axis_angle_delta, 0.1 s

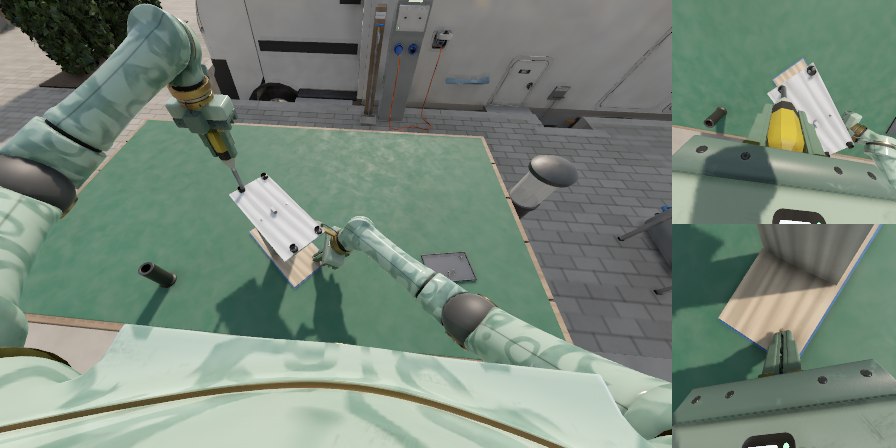R 406 94 21, 0 57 -82, 100 1 0, 2. L 518 311 329, 1 0 -100, 1 -100 0, 33. Base. Head 5 57. Camera 113 7 676, 54 5 -84, 9 -100 0

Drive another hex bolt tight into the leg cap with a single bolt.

right position: 0.0 0.0 -0.1; rotation: -0.98 -0.17 -0.10 0.1; gripper: 0.0
left position: 0.0 0.0 1.1; rotation: 0.48 0.87 -0.04 0.2; gripper: 0.0
base: 0.0 0.0 0.0
